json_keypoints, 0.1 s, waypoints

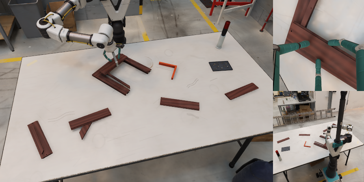R 394 -80 817, -21 17 -96, 58 -77 -27, 55, tips 0 -32 200, 30 17 200, -30 17 200. Base. Camera 1515 -193 1783, -64 15 -76, 22 97 1
{"arm": {"points": [419.3, -100.5, 932.3, 372.0, -51.0, 826.9, 415.3, -108.8, 806.9], "thumb": [0.0, -32.4, 199.7], "index": [30.3, 16.7, 199.8], "middle": [-30.3, 16.7, 199.8]}, "base": [0.0, 0.0, 0.000]}

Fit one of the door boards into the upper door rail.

{"arm": {"points": [419.2, -101.7, 921.4, 376.3, -57.4, 814.1, 411.2, -104.1, 797.9], "thumb": [0.0, -32.5, 199.8], "index": [-8.2, 9.6, 188.3], "middle": [6.7, 9.6, 188.7]}, "base": [0.2, -0.3, 0.000]}
